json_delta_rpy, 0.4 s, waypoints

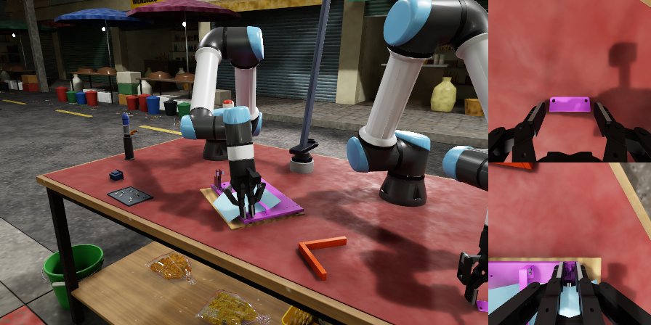R 537 90 48, 13 23 -97, 86 -51 -1, 16. L 529 682 23, 7 4 -100, 45 -89 0, 72. Camera 1262 600 482, -77 -55 -31, -58 81 0

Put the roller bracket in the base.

{"right": {"position": {"x": 0.0, "y": 0.0, "z": -0.1}, "rotation": {"roll": 0.0, "pitch": 0.1, "yaw": 0.0}}, "left": {"position": {"x": 0.0, "y": -1.0, "z": 0.2}, "grip": 0.38}}
